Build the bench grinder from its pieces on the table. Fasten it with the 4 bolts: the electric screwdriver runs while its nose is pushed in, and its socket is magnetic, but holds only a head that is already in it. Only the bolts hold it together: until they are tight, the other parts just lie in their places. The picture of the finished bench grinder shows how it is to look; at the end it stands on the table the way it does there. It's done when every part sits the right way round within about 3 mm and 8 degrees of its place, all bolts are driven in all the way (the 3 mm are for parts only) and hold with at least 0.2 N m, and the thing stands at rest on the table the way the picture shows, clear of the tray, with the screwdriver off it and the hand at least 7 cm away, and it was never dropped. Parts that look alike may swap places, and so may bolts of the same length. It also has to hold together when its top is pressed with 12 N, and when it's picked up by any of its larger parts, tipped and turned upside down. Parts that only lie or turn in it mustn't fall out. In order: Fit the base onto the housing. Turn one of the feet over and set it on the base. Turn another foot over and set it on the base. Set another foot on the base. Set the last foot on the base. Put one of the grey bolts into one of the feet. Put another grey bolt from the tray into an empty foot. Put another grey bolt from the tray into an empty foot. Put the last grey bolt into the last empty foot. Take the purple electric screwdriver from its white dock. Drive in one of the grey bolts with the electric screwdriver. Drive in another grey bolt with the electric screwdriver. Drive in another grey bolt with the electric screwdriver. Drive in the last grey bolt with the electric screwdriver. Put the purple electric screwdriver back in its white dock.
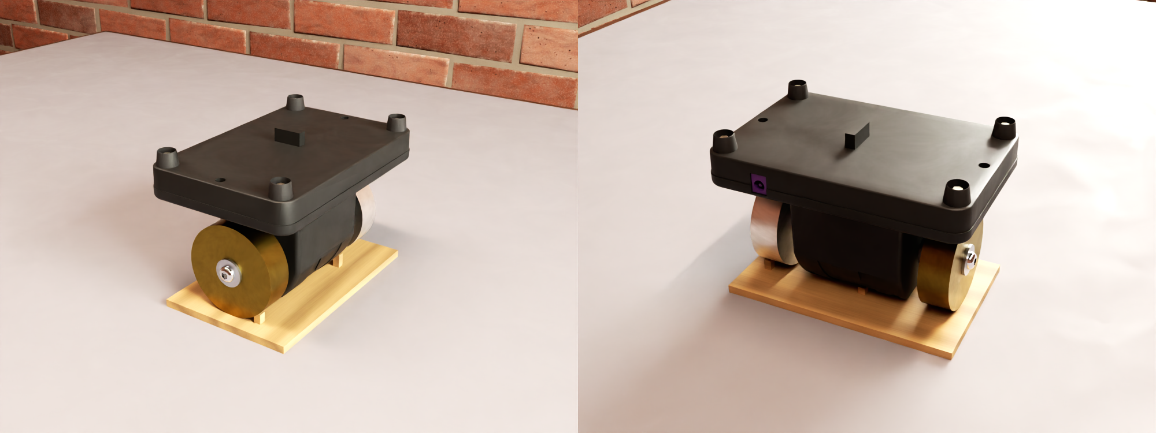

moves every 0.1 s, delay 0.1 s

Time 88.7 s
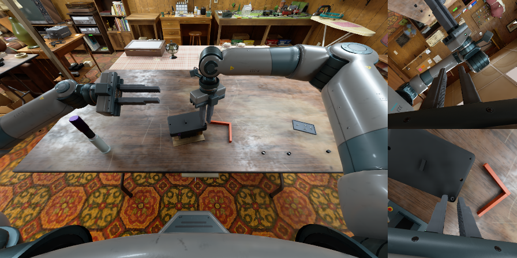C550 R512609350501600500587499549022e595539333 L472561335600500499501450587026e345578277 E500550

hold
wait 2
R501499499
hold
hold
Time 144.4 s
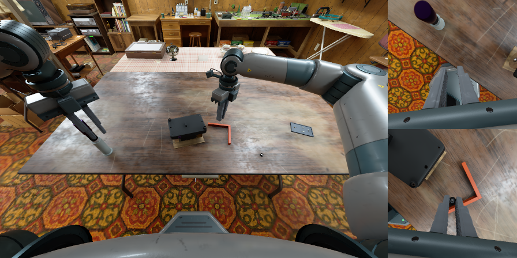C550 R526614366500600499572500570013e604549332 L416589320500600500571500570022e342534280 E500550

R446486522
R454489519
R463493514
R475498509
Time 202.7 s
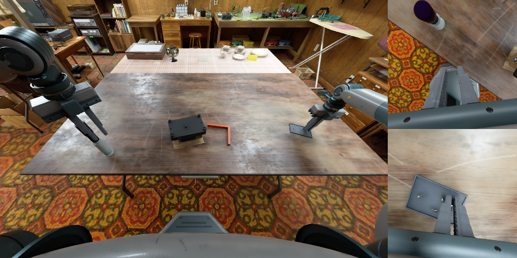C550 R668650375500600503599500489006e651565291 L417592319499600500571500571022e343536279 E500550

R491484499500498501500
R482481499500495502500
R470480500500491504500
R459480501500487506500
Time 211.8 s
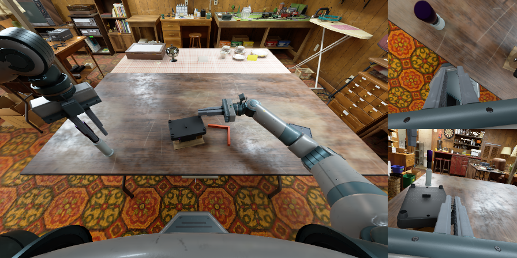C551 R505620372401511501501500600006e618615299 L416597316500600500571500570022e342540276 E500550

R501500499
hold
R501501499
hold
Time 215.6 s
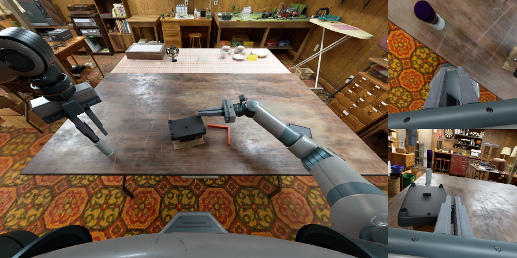C551 R505621371401511501501500600006e618616299 L416597317500600500571500570022e342540277 E500550

R501498501
hold
R499499501
R499500500
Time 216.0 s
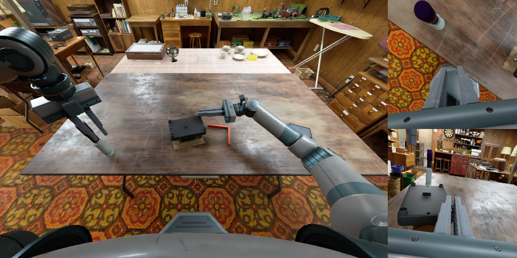C551 R505620372401511501501500600006e618616299 L416597317500600500571500570022e342540276 E500550

R499500499
R499500499
R499500498
R499501498
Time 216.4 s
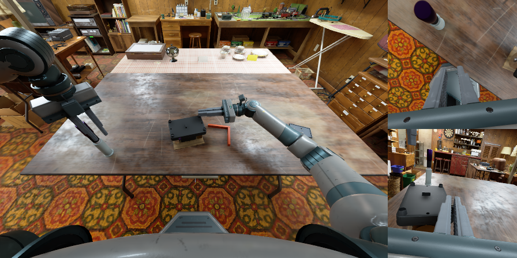C551 R504621372401511501501500600006e617616299 L416597316500600500571500570022e342540276 E500550

R500501497
hold
R501500497
R502500498
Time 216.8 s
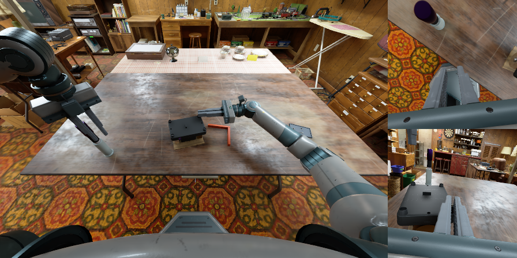C551 R504621371401511501501500600006e617616299 L416597316500600500571500570022e342540276 E500550

R502500498
R503500499
hold
R502500500
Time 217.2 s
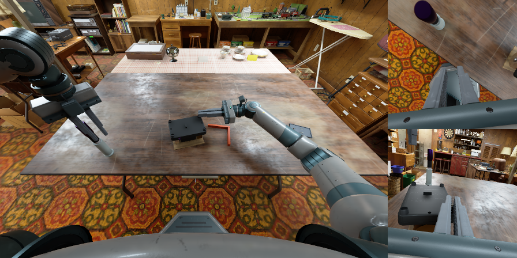C551 R505621371401511501501500600006e618616298 L416597317500600500571500570022e342540277 E500550

R502500501
hold
R501499501
R500499500
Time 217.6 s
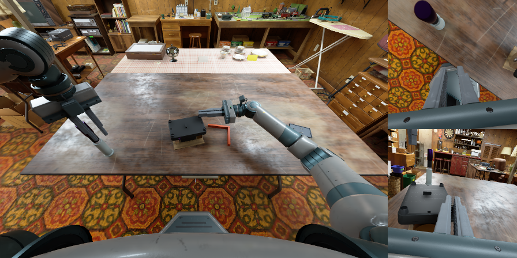C551 R505622372401511501501500600006e618616299 L416597317500600500571500570022e342540277 E500550

hold
R499499499
hold
hold
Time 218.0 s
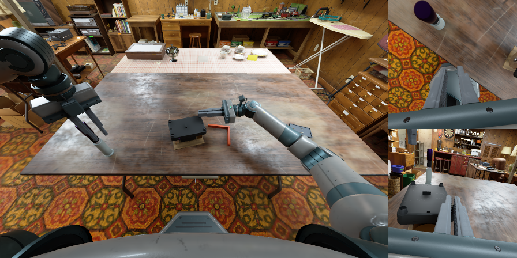C551 R505621372401511501501500600006e617616299 L416597316500600500571500570022e342540276 E500550

hold
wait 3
Re483522493
hold
R500500499
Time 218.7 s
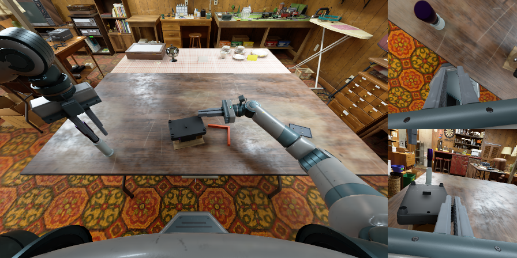C551 R505621372401511501501500600006e616618298 L416597317500600500571500570022e342540276 E500550

hold
hold
hold
hold
hold
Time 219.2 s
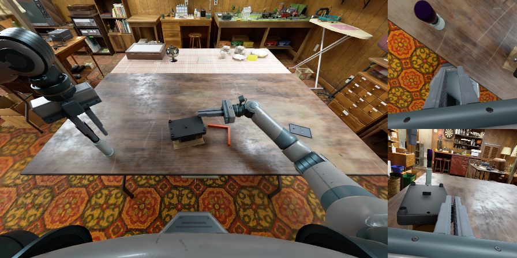C551 R505621372401511501501500600006e613622297 L416597317500600500571500570022e342540277 E500550

hold
hold
hold
R501499499
hold
R501498499
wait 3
R501499499
R501500499
hold
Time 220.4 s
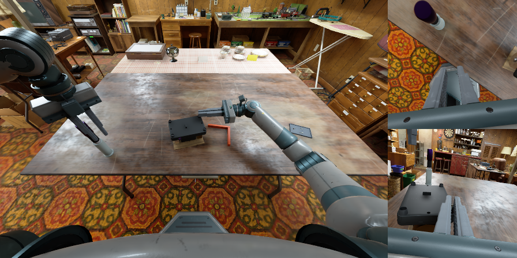C551 R505621372401511501501500600006e614622297 L416597317500600500571500570022e342540277 E500550

R500501499
hold
R500501499
hold
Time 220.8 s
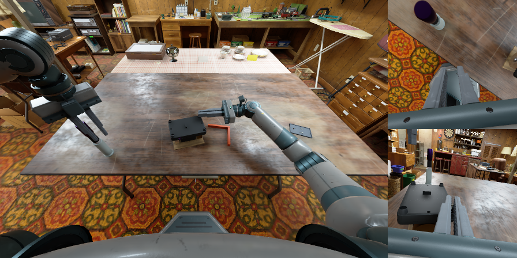C551 R505622372401511501501500600006e613622297 L416597317500600500571500570022e342540277 E500550

R501501499
hold
R500502498
hold
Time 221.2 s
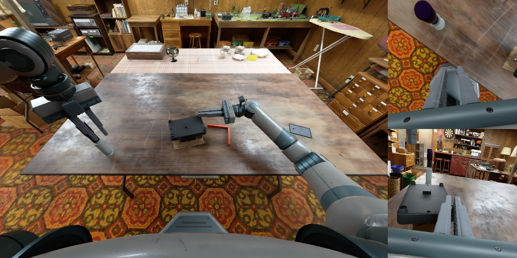C551 R505622372401511501501500600006e613622297 L416597317500600500571500570022e342540277 E500550

R500499499
hold
hold
hold
hold
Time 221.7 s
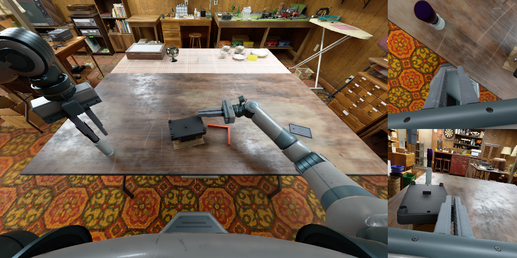C551 R505622372401511501501500600006e613622297 L416597317500600500571500570022e342540277 E500550

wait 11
R501499498500500500515
R501499498500500500513
hold
R500499499
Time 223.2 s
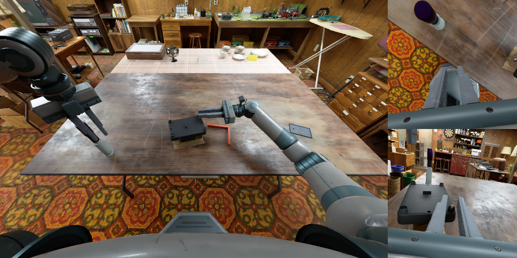C551 R505622371401511501501500600019e614622297 L416597317500600500571500570022e342540276 E500550

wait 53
R501498499
R501496499
R502493499
R505490499499501499500
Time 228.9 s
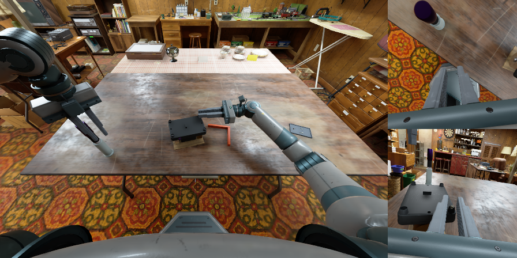C551 R505621371401511501501500600019e614622297 L416597317500600500571500570022e342540276 E500550

R511489498498502497500
R521490498496503495500
R532493498494504492504
R543498499493506489500
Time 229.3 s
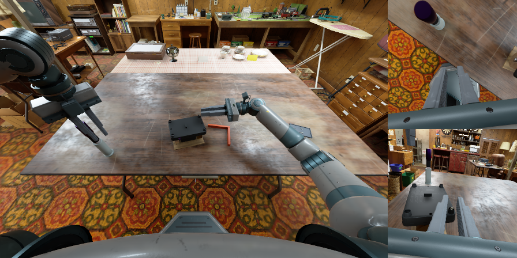C551 R511618371401517503504504600023e620617296 L416597316500600500571500570022e342540276 E500550

R553503499491508487500
R560507499490510486500
R564511498490512485500
R565512497490513485500
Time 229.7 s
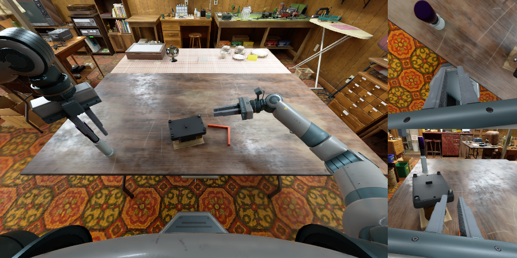C551 R530620371406533512517514598023e635606289 L416597316500600500571500570022e342540276 E500550

R566512497491514486500
R567511498491514487500
R567510498492515487500
R567510498493516487500
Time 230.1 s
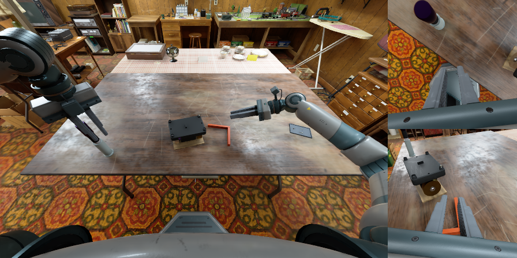C551 R553625371416550522536520591023e647595279 L416597317500600500571500570022e342540277 E500550

R566511498493517488504
R567511499494517489500
R568511500494518490500
R569511500495518490500
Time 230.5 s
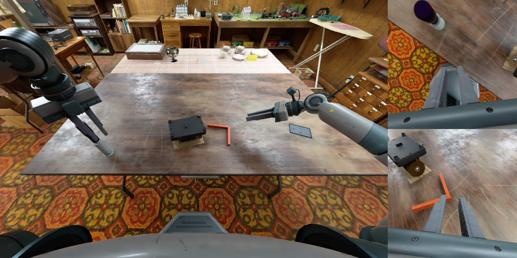C551 R574628371428561533554520582027e654587271 L416597317500600500571500570022e342540277 E500550

R569511499496519490500
R568510499497519491500
R567509499498520491500
R568508500499520492500
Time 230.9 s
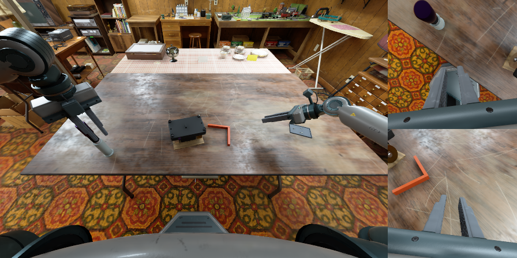C551 R600633371446571545575516564027e660577258 L416597317500600500571500570022e342540277 E500550

R569507500500521493500
R570507500501521493500
R569507499502521494505
R569506497503521494500
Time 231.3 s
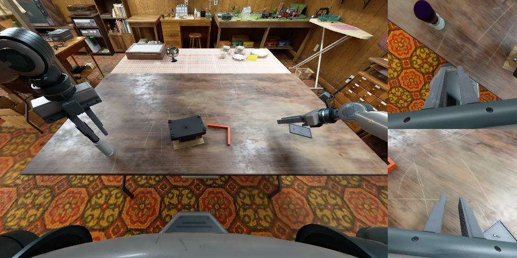C551 R624636371465574557590510543031e663569250 L416597317500600500571500570022e342540277 E500550

R568506496504520495500
R567506497505520495497
R563508498506519496500
R556511499506517497500
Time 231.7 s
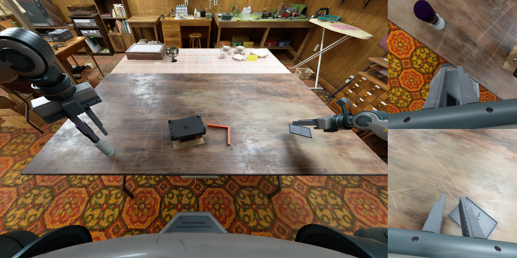C551 R648638370484572567598503521029e665564244 L416597317500600500571500570022e342540277 E500550

R545513498505514498500
R533514498504510499500
R522513498503507499500
R511511498502504499504
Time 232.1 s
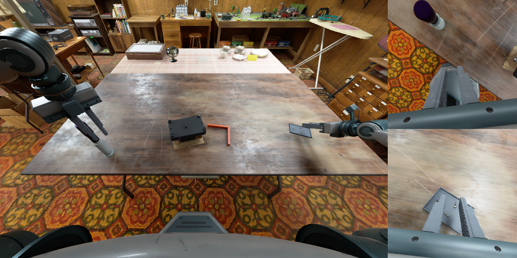C551 R661644370494569572600501507029e665564243 L416597317499600500571500570022e342540277 E500550

R504508499
R501504499500500499497
hold
hold
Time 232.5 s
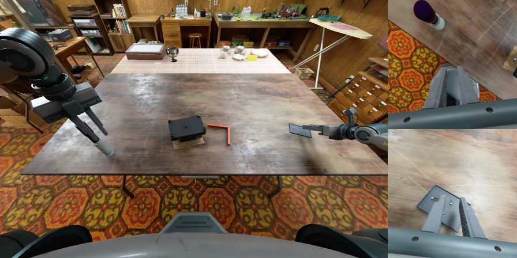C551 R662646370496569573600500506030e665565243 L416597317499600500571500570022e342540277 E500550

hold
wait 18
R499499499500500500495
R499501500
R499503501500501500490
